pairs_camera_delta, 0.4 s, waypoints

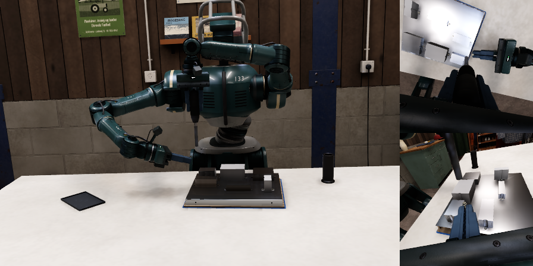R -44 96 1464, 95 22 23, 20 17 -97, 2. L -18 -88 1432, 5 98 21, -100 4 4, 33. Base. Camera 1279, -5 -98 -21

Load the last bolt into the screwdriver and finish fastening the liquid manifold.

R: position x=+24 y=-6 z=+5 rotation rx=+2.4 ry=+1.3 rz=-2.3 grip=-2 | L: position x=+0 y=-1 z=+0 grip=-17 | base forward=+0 left=+0 turn_left=+0.0
